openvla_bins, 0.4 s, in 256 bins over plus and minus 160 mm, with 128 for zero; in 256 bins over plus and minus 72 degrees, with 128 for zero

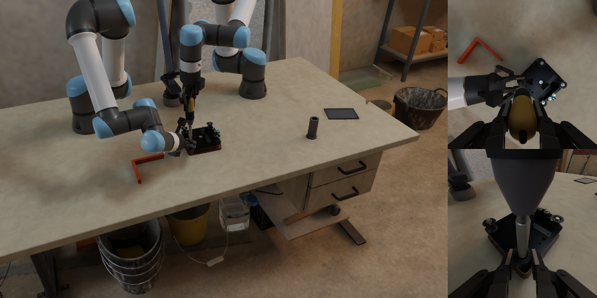R -142 -27 1561, 36 -1 93, 90 27 -35, 27. L -131 -173 1471, -7 78 62, 44 -53 73, 34. Camera 1715, 1 -81 -59

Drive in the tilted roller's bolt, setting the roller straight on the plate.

128 128 128 128 128 128 0 128 129 129 128 128 128 73
